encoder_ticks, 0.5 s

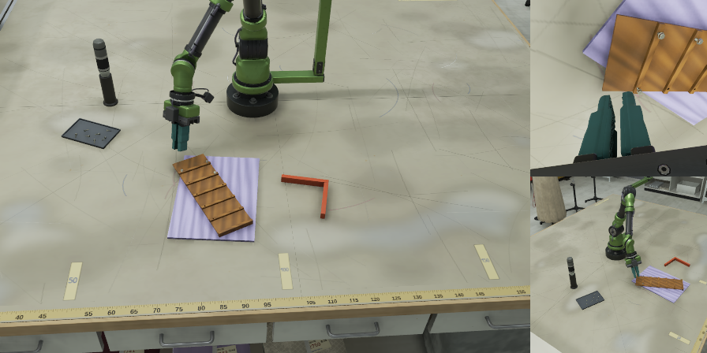R joints 0 17 -45 132 50 30 -57, 301 -222 75, 37 -11 -92, 66 73 17, 11. Camera 1506 -97 1079, -73 7 -68, 8 100 2
2050,2242,1531,3550,2614,2384,1400,11

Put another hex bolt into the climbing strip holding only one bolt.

2175,2262,1513,3595,2996,2397,1431,27
